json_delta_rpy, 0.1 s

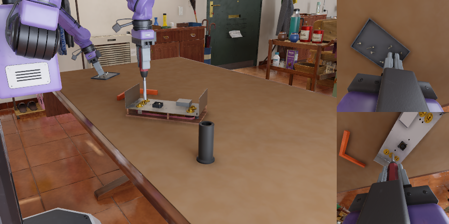R 427 -94 939, 0 0 -100, -4 -100 0, 28. L 441 511 790, 35 -15 -93, -38 -92 0, 7. Base. Camera -7 -1072 1155, 45 82 -35, 88 -48 -2

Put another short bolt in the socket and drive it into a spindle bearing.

{"right": {"grip": 0.00}, "left": {"position": {"x": 0.2, "y": 0.1, "z": -1.8}, "grip": 0.09}}
